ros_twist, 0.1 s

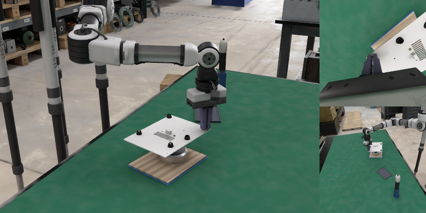R 750 -183 114, 0 0 -100, -64 -77 -1, 5. Base. Camera 1153 -1236 670, -43 81 -40, 88 47 -1

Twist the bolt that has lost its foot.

twist: {linear: {x: 0.000, y: 0.000, z: 0.000}, angular: {x: 0.00, y: 0.00, z: 0.00}}
gripper: {position: 0.000}
cmd_vel: {linear: {x: 0.000, y: 0.000}, angular: {z: 0.00}}
